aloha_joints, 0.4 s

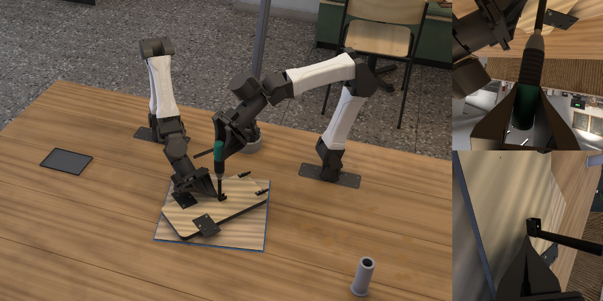R joints 34 1 145 -14 70 72, 304 -14 41, 38 68 -63, 29 56 78, 0. L joints 57 -13 114 24 111 13, 309 6 205, 71 -46 -53, 55 84 1, 30. Camera 1355 363 1150, -73 -24 -64, -32 95 1
[0.999, -0.232, 1.992, 0.413, 1.929, 0.222, 0.39, 0.601, 0.017, 2.537, -0.246, 1.218, 1.253, 0.00]

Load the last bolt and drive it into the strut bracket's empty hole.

[0.978, -0.246, 2.011, 0.398, 1.900, 0.225, 0.26, 0.597, 0.016, 2.547, -0.260, 1.207, 1.252, 0.00]
